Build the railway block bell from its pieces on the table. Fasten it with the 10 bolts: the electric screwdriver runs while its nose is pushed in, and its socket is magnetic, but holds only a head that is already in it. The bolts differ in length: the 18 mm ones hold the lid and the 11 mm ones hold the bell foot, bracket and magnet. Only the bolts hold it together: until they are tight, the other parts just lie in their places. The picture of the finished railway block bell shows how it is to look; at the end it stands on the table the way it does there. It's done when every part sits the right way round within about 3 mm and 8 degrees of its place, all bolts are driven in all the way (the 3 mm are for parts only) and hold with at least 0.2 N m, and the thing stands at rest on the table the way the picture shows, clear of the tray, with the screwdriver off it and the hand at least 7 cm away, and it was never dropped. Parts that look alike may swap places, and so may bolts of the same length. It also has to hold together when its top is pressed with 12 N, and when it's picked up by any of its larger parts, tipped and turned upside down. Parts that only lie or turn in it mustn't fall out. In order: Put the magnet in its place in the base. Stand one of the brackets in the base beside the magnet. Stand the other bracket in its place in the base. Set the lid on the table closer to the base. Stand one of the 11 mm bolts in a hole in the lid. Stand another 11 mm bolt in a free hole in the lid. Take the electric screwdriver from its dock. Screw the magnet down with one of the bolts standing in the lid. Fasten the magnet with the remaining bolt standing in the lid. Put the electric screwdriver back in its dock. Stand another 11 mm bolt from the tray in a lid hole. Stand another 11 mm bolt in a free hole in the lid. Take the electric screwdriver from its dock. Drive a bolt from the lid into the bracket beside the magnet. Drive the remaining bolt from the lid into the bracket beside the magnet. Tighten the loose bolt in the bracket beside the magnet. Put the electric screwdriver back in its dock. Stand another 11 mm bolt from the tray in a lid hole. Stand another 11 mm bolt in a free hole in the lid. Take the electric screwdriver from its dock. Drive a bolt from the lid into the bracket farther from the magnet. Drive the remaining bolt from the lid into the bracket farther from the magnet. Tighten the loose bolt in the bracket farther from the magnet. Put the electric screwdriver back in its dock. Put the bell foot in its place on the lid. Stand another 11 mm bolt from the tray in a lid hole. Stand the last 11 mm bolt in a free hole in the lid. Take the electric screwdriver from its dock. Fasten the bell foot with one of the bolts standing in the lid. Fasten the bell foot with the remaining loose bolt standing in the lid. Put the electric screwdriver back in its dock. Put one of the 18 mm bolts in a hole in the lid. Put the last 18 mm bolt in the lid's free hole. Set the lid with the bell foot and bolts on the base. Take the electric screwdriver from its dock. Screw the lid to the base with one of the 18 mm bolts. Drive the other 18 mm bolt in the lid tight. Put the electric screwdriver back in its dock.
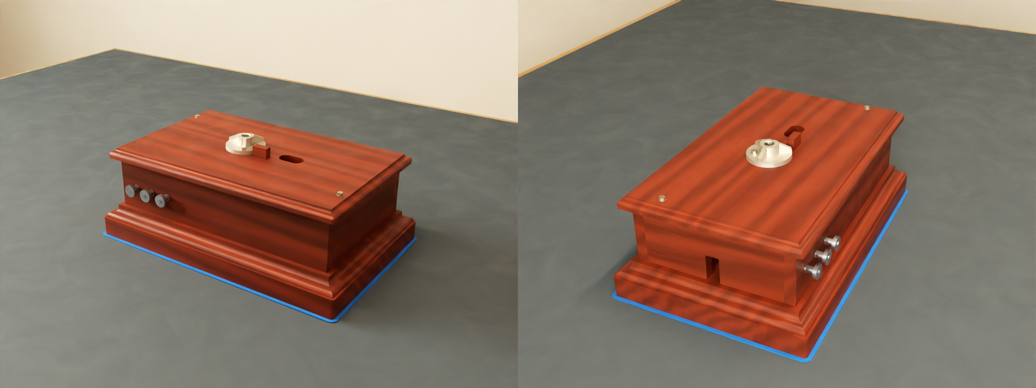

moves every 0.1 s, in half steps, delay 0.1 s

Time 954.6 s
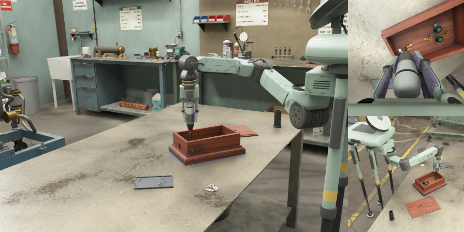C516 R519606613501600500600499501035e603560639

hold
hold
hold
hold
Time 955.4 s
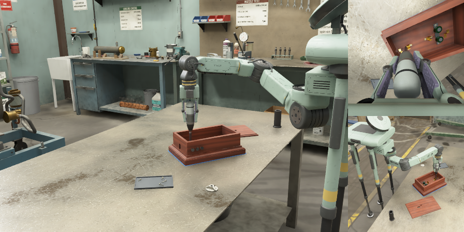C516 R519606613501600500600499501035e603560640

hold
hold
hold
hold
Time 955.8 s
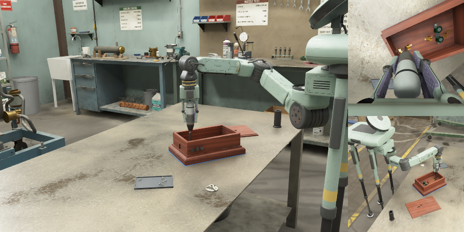C516 R519606613501600500600499501035e603560640

hold
hold
hold
R500508500
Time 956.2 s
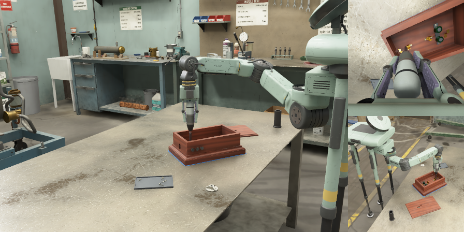C516 R519606613501600500600499501035e603560640

hold
hold
hold
hold
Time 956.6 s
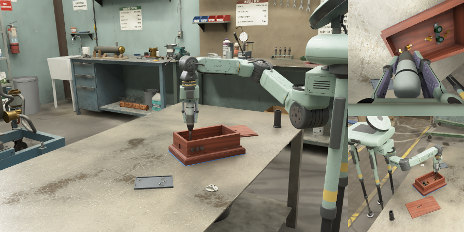C516 R519606613501600500600499501035e603560640

hold
hold
hold
R500508500
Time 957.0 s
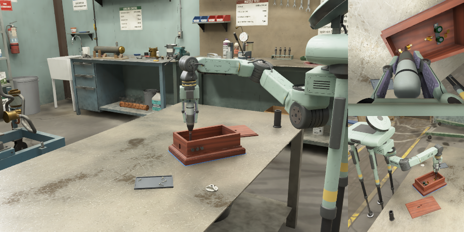C516 R519606613501600500600499501035e603560640

hold
hold
hold
hold
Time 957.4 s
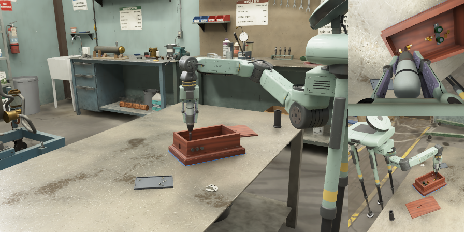C516 R519607613501600500600499502035e603560640

hold
hold
hold
hold
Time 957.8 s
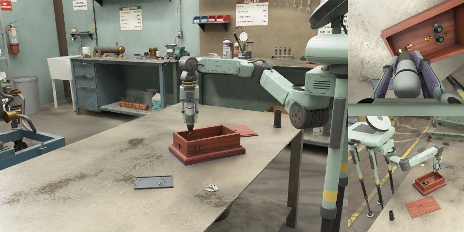C516 R519607613501600500600499501035e603560640

hold
hold
hold
hold
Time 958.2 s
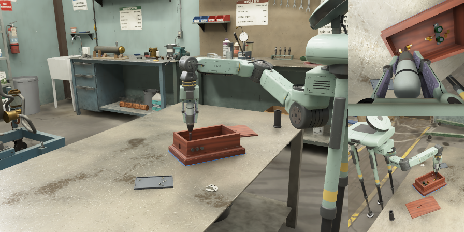C516 R519607613501600500600499501035e603560640

hold
hold
hold
R499506502
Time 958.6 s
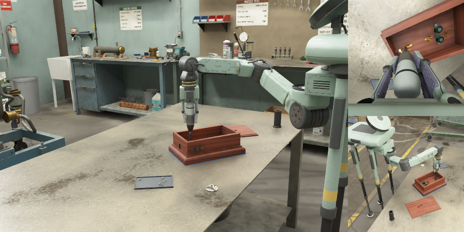C516 R519607613501600500600499501035e603560640

R499504502
R500500500
R500494500
R500490500
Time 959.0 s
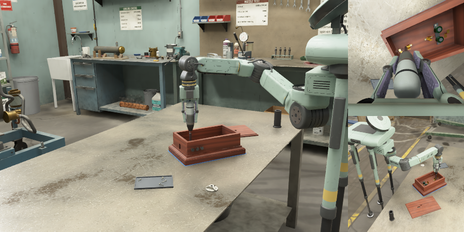C516 R519606613501600500600499501035e603560640

R500482500
R503468499
R506460500
R511462504500502500500
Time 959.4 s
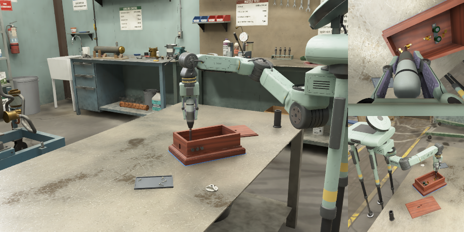C516 R519602613501600500600499500035e603558639

R518468509
R522488509500502500500
R522508509500502500500
R515524506
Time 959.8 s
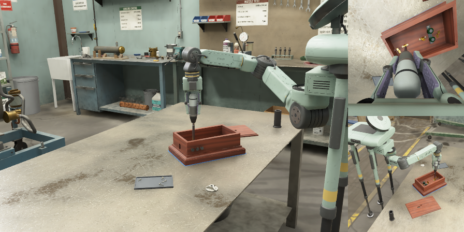C516 R523597614501600500600499499035e607555639

R507528503
R502524501
R500514500
hold
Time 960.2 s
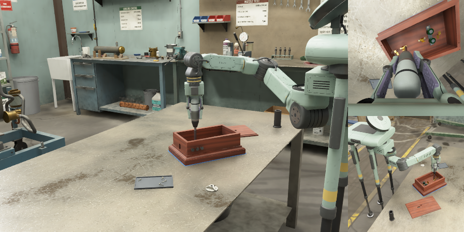C516 R525603615501600500600499499035e609558641

R502500501
hold
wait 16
R500498500
R500500500
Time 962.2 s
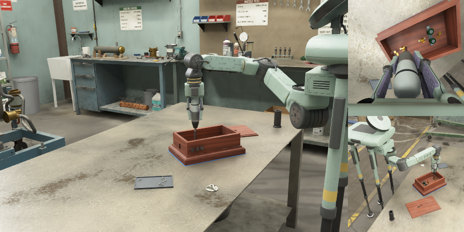C516 R525604615501600500600499499035e609558641

R500504500
R500508500
R502508501
R500506500
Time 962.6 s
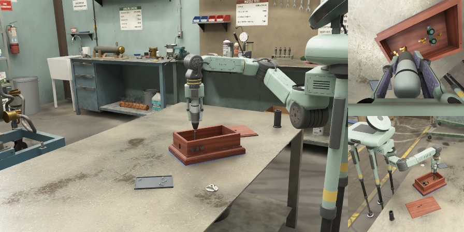C516 R525605615501600500600499499035e609559641

R500508500
hold
R500506500
R500508500
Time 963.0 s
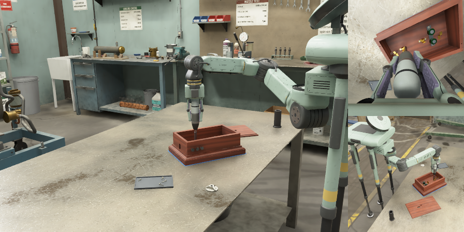C516 R525606615501600500600499499035e610559641

hold
hold
hold
hold
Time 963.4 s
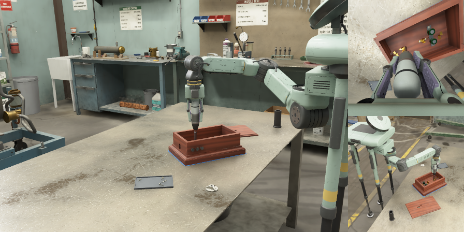C516 R525606615501600500600499499035e610559641

hold
R500506500
hold
hold
